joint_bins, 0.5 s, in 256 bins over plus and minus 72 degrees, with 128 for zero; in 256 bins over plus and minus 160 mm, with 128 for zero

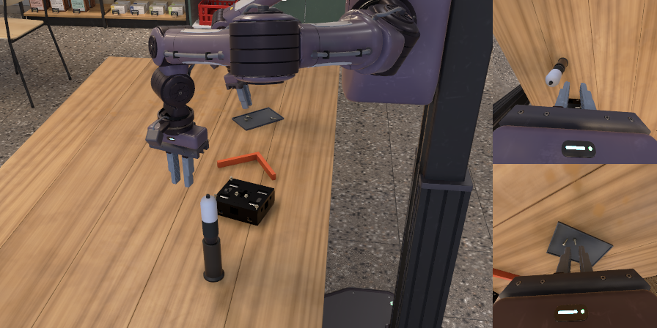R joints 76 50 -117 50 -68 22 -68, 445 -481 56, -24 8 -97, -32 -95 0, 14. L joints 115 55 -123 111 -73 9 37, 449 267 253, 0 0 -100, 96 -28 0, 20. Torso joints 804. Base. Camera 144 1197 896, 15 -83 -53, -99 -16 -3

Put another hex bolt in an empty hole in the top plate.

126 127 128 127 130 128 127 33 128 128 128 128 128 128 128 45 128 128 128 128
